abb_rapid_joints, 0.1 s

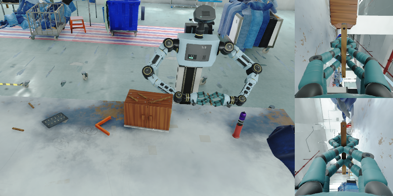R joints 40 38 -77 94 -18 36 -117, 402 67 866, 0 100 0, 0 0 -100, 0, tips 19 -6 129, 19 6 129, -19 6 130, -19 -6 130. L joints 34 58 -69 93 -13 58 -121, 403 94 866, 0 -100 0, 0 0 100, 17, tips 18 17 131, 19 -16 131, -19 -17 131, -19 16 131. Torso joints 653. Base. Camera 1868 -400 1832, -83 1 -56, -2 100 5
T_ROB_R: MoveAbsJ [39.8,38.0,-76.7,94.1,-18.2,36.0,-117.2], vmax, fine, tool0;
T_ROB_R: g_MoveTo 0.0;
T_ROB_R: Set_thumb [18.6,-6.0,129.4];
T_ROB_R: Set_index [18.6,5.9,129.3];
T_ROB_R: Set_middle [-18.6,5.9,129.6];
T_ROB_R: Set_ring [-18.6,-5.9,129.5];
T_ROB_L: MoveAbsJ [34.3,58.2,-69.1,93.2,-12.8,57.5,-120.8], vmax, fine, tool0;
T_ROB_L: g_MoveTo 17.0;
T_ROB_L: Set_thumb [18.4,17.0,131.5];
T_ROB_L: Set_index [18.6,-16.2,130.9];
T_ROB_L: Set_middle [-18.6,-16.8,131.1];
T_ROB_L: Set_ring [-18.6,16.3,131.0];
Set_torso [653.0];
Set_base [0.0,0.0,0.0];

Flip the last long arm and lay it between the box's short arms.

T_ROB_R: MoveAbsJ [39.7,38.0,-76.6,94.0,-18.1,36.1,-117.3], vmax, fine, tool0;
T_ROB_R: Set_thumb [18.6,11.0,119.4];
T_ROB_R: Set_index [18.6,-20.1,112.3];
T_ROB_R: Set_middle [-18.6,-21.1,111.6];
T_ROB_R: Set_ring [-18.6,21.1,111.5];
T_ROB_L: MoveAbsJ [34.4,58.4,-69.0,93.0,-12.7,57.9,-120.8], vmax, fine, tool0;
T_ROB_L: g_MoveTo 18.0;
T_ROB_L: Set_thumb [18.4,17.8,131.7];
T_ROB_L: Set_index [18.6,-16.8,131.1];
T_ROB_L: Set_middle [-18.6,-17.8,131.1];
T_ROB_L: Set_ring [-18.6,16.6,131.2];
Set_base [0.0,-0.1,0.0];
